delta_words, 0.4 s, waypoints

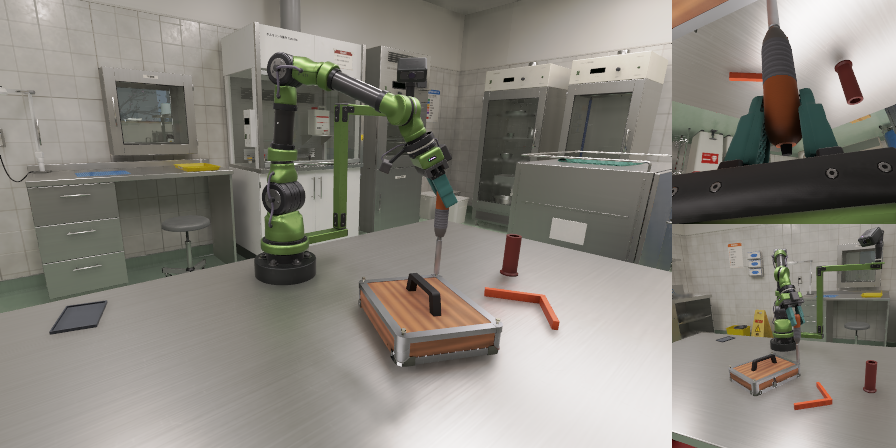R 252 144 804, 50 86 2, -2 -1 100, 30. Camera 386, 0 25 97, 100 -1 0

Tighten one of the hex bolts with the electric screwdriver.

R down 7 tipaway 0 close 10
